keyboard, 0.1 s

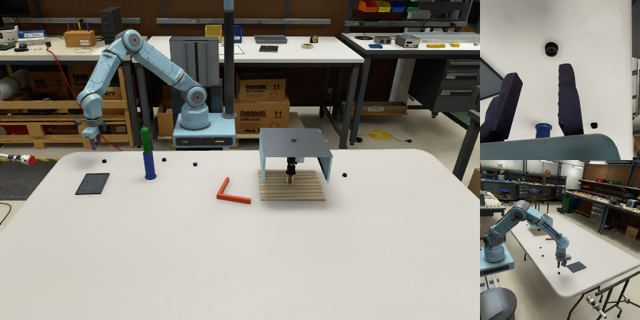R -612 724 1436, 0 100 0, 13 0 99, 39. Base. Camera 811, 0 49 87, 100 -1 0

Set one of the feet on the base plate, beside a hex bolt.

> x3
